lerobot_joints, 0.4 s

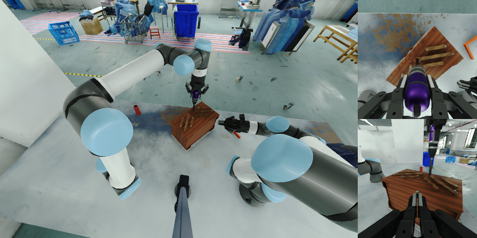R joints -30 -17 139 57 22 23, 389 -198 233, 17 97 -16, 98 -18 0, 2. L joints 33 13 73 86 90 33, 484 -9 358, -1 0 -100, 1 -100 0, 35. Camera -87 11 856, 60 9 -80, 15 -99 0
{"right_j1.pos": -30.3, "right_j2.pos": -16.5, "right_j3.pos": 139.0, "right_j4.pos": 57.5, "right_j5.pos": 22.2, "right_j6.pos": 23.3, "right_grip.pos": 3, "left_j1.pos": 32.5, "left_j2.pos": 13.4, "left_j3.pos": 73.4, "left_j4.pos": 86.3, "left_j5.pos": 90.0, "left_j6.pos": 33.1, "left_grip.pos": 42}

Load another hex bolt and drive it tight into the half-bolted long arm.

{"right_j1.pos": -30.3, "right_j2.pos": -16.5, "right_j3.pos": 139.0, "right_j4.pos": 57.5, "right_j5.pos": 22.2, "right_j6.pos": 23.3, "right_grip.pos": 1, "left_j1.pos": 32.5, "left_j2.pos": 13.3, "left_j3.pos": 73.0, "left_j4.pos": 86.0, "left_j5.pos": 90.2, "left_j6.pos": 32.7, "left_grip.pos": 30}
